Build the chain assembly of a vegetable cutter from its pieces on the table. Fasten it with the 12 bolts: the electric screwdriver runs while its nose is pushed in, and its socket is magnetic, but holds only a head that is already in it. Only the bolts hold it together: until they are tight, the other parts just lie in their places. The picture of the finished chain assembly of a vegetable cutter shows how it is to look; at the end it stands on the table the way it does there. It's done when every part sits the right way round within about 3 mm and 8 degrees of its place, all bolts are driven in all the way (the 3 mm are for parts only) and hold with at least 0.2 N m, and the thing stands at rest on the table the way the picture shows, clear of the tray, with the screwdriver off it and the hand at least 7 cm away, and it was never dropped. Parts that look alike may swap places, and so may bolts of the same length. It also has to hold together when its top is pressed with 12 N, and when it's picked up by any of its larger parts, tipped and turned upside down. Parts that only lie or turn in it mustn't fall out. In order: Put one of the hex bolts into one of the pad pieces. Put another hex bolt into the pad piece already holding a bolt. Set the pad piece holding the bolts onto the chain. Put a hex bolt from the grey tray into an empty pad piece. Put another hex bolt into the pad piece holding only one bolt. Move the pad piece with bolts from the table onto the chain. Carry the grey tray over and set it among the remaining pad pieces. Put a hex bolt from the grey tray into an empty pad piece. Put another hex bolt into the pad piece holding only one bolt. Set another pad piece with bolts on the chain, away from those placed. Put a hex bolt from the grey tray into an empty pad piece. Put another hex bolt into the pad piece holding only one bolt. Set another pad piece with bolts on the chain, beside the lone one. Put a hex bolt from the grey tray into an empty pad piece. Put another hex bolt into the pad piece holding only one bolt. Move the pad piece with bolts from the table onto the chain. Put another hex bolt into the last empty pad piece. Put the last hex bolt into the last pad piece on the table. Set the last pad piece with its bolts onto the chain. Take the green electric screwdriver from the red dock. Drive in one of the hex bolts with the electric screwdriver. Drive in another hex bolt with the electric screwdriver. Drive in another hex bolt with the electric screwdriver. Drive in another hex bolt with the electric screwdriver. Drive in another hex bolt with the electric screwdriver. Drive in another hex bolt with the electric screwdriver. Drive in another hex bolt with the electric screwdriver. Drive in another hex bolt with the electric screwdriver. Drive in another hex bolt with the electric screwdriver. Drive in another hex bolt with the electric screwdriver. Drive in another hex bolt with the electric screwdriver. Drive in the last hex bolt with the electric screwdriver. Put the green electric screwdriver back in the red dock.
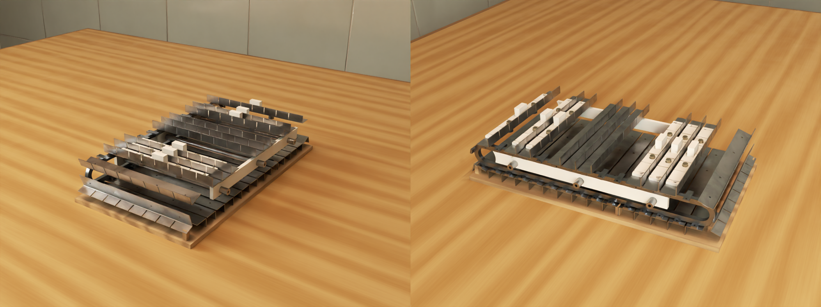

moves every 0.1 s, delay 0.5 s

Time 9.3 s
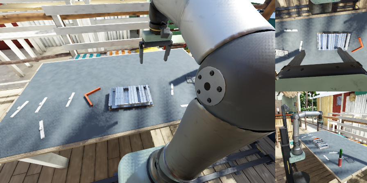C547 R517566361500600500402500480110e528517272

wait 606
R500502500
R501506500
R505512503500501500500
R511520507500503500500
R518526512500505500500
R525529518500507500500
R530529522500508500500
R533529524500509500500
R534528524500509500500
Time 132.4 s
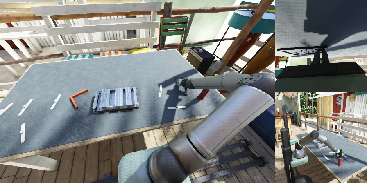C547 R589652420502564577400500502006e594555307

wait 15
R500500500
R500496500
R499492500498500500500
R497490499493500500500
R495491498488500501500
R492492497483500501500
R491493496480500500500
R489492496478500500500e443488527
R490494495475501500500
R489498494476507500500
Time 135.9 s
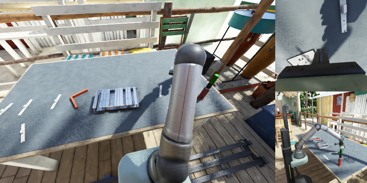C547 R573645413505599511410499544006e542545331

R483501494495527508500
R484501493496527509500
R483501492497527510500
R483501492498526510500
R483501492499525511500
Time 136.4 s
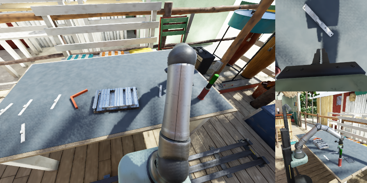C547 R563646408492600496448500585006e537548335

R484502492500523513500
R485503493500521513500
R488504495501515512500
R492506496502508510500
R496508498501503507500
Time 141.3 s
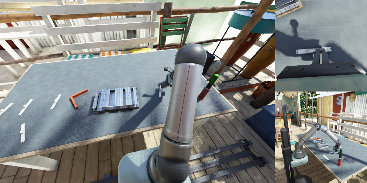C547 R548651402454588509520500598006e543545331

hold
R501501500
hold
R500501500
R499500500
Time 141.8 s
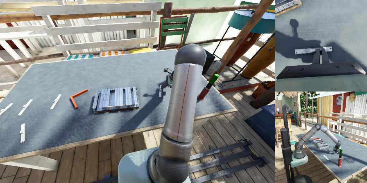C547 R548653402454588509521500598006e543545332

R498500500
hold
R499500499
R501500499
hold
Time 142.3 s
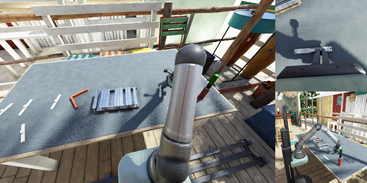C547 R548653402454588509521500598006e543546332

R502501500
R501501501
R500501502
R499501502
hold
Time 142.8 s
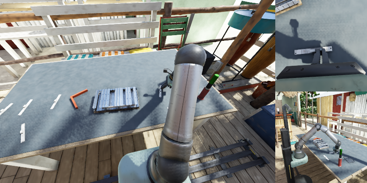C547 R548653401454588509521500598006e543545332

R499501500
hold
hold
hold
hold
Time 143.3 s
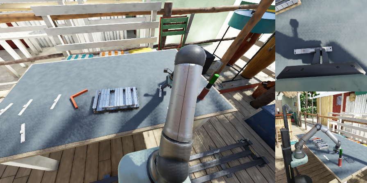C547 R548654402454588509521500598006e543546332

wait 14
R500500500
R500499501
R501499502
hold
hold
hold
R500500501
hold
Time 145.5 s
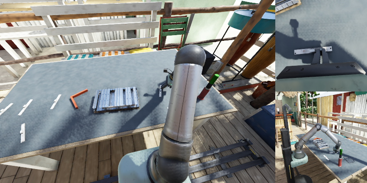C547 R548654402454588509520500598006e543546332

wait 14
R500500500500500500504
hold
hold
hold
hold
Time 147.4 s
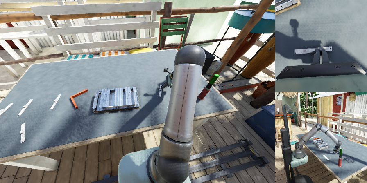C547 R548654403454588509521500598006e543546333

R500497500
R500493500
R500489499
R499487498500500498513
R498489496499500492500
R497492494497500486500
R496495491496499481500
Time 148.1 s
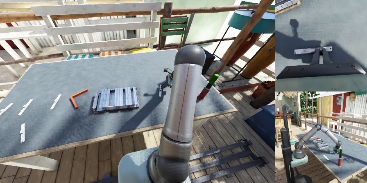C547 R548653403454588509521500598010e543546332

R496497488495499478500
R496498489496500479500
R497499492497500483500
R498500494498500488500
R499500497498500493500
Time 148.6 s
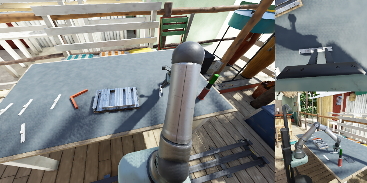C547 R547647401464593507521500598023e537541328

R500500499499500496500
hold
hold
hold
hold
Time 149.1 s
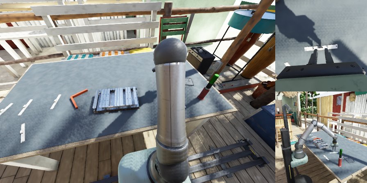C547 R546646396497600501520499598023e522537324

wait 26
R500502500
R500505500
R501508500
R501510500
R500509500
R499507500
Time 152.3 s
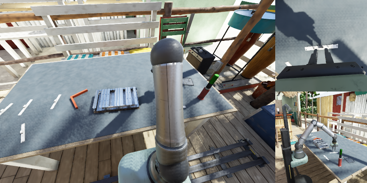C547 R545646395500600500520500598023e520538324

R500505500
R500503500
hold
R500500500500499500494
R500500500
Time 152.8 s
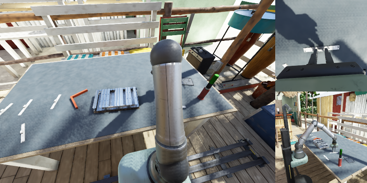C547 R546651395500600500520500598023e520539326

R500500500500500500494
hold
hold
R500500500500500500494
hold
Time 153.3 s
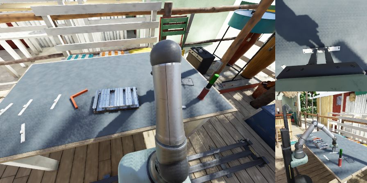C547 R546652395500600500519500598019e520540326

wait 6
R500497500
R500493500
R500487499
R498481499
R491474496500499500500
R482469492499497500500
R472469488500495500500
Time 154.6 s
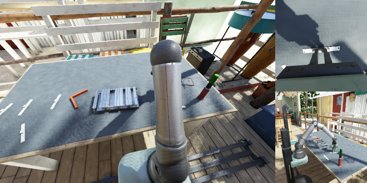C547 R546651395500600500519500598017e520539326

R464472485500493500500
R458477482500492500500
R454484481500492500500
R453490480499492500500
R454494481499492500500
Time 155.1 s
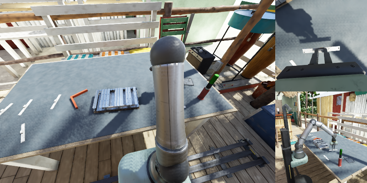C547 R541640393500600500517500599017e519534319

R455497481500492501500
R455499481500492501500
R460503483500494500500
R468506486500495500500
R481509491500496500500
